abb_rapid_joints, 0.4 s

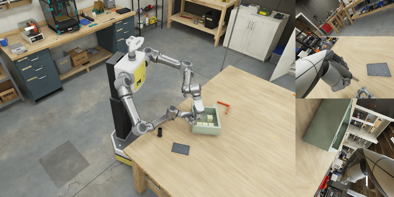R joints 37 36 -67 99 -35 -58 16, 704 -123 182, 84 -48 -27, 50 86 5, 0, tips 19 46 122, 20 55 123, 7 49 69, -11 46 61. L joints 85 17 -67 79 65 -67 32, 702 -165 323, -2 8 -100, -67 74 7, 22, tips 15 -30 133, 27 -68 134, 7 -69 134, -11 -46 61. Torso joints 773. Base. Camera 844 -1337 1554, -32 66 -68, 91 42 -1
T_ROB_R: MoveAbsJ [37.3,36.1,-67.4,99.4,-34.9,-58.0,15.9], vmax, fine, tool0;
T_ROB_R: g_MoveTo 0.0;
T_ROB_R: Set_thumb [19.0,46.3,121.9];
T_ROB_R: Set_index [19.8,55.5,122.6];
T_ROB_R: Set_middle [7.4,48.6,68.6];
T_ROB_R: Set_ring [-11.2,45.7,61.4];
T_ROB_L: MoveAbsJ [85.2,16.9,-67.0,78.7,65.2,-66.8,31.7], vmax, fine, tool0;
T_ROB_L: g_MoveTo 21.9;
T_ROB_L: Set_thumb [15.3,-30.3,133.1];
T_ROB_L: Set_index [26.6,-68.2,134.1];
T_ROB_L: Set_middle [6.9,-68.5,133.8];
T_ROB_L: Set_ring [-11.1,-46.3,60.7];
Set_torso [773.3];
Set_base [0.0,0.0,0.0];

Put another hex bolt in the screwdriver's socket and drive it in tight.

T_ROB_R: MoveAbsJ [36.0,37.2,-63.1,100.3,-23.8,-58.8,20.1], vmax, fine, tool0;
T_ROB_R: Set_thumb [19.0,48.8,121.0];
T_ROB_R: Set_index [19.8,53.6,122.1];
T_ROB_R: Set_middle [6.9,48.6,70.1];
T_ROB_R: Set_ring [-11.2,45.2,62.9];
T_ROB_L: MoveAbsJ [88.3,17.7,-64.7,78.1,68.2,-69.6,30.6], vmax, fine, tool0;
T_ROB_L: g_MoveTo 7.0;
T_ROB_L: Set_thumb [8.3,-65.5,118.1];
T_ROB_L: Set_index [23.6,-51.6,127.6];
T_ROB_L: Set_middle [5.9,-53.8,127.3];
T_ROB_L: Set_ring [-10.9,-45.6,60.6];
Set_torso [774.3];
Set_base [0.1,-0.1,0.0];
